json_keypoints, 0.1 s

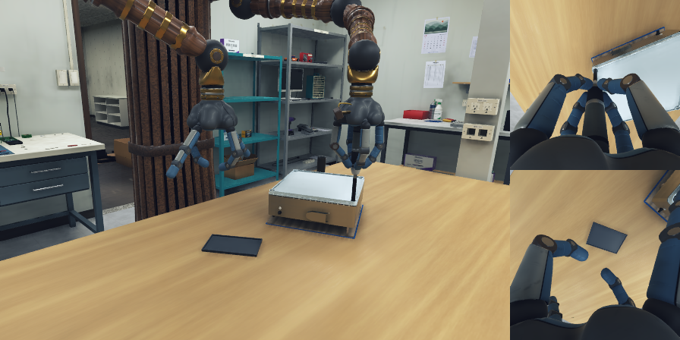R 513 -284 972, 0 0 -100, 99 16 0, 40, tips 0 -30 163, 146 0 158, 0 30 163, -146 0 158. L 762 20 983, 1 1 -100, -71 -70 -2, 22, tips 0 20 177, 19 0 177, 1 -22 178, -23 0 178. Base. Camera 1210 -852 1198, -67 70 -25, 72 69 1
{"right": {"points": [513.0, -284.5, 1091.7, 483.6, -288.8, 971.6, 542.8, -279.4, 971.7], "thumb": [0.0, -29.7, 162.5], "index": [146.1, 0.3, 157.5], "middle": [0.1, 29.9, 162.7], "ring": [-146.0, 0.1, 157.6]}, "left": {"points": [761.0, 18.2, 1102.6, 747.3, 4.8, 982.2, 777.4, 34.7, 982.9], "thumb": [0.0, 19.7, 177.1], "index": [19.5, 0.3, 176.6], "middle": [0.7, -22.3, 177.8], "ring": [-22.9, 0.4, 178.4]}, "base": [0.0, 0.0, 0.000]}

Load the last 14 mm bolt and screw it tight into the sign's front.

{"right": {"points": [513.5, -284.4, 1091.4, 483.8, -288.8, 971.4, 543.3, -279.3, 971.5], "thumb": [0.0, -29.3, 162.4], "index": [146.4, 0.3, 157.3], "middle": [0.1, 30.1, 162.6], "ring": [-146.4, 0.1, 157.5]}, "left": {"points": [760.6, 18.9, 1095.2, 752.2, 10.2, 975.1, 771.7, 29.5, 975.4], "thumb": [0.0, -1.9, 163.3], "index": [-9.6, -1.7, 156.6], "middle": [-3.3, 12.7, 152.9], "ring": [14.1, -2.5, 151.4]}, "base": [-0.1, 0.0, 0.000]}
